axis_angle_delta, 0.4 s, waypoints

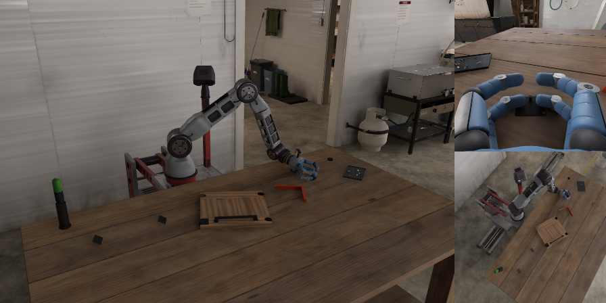R 725 563 25, 91 32 -26, 33 -94 0, 16, tips 18 -16 131, 18 16 131, -18 16 130, -18 -15 130. Base. Camera 2031 -683 881, -81 45 -38, 49 87 0

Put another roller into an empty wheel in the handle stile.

position: 0.0 0.0 0.0; gripper: 0.1; thumb: 0.0 0.8 0.0; index: 0.0 -0.8 0.0; middle: 0.0 -0.8 0.0; ring: 0.0 0.8 0.0
base: 0.0 0.0 0.0
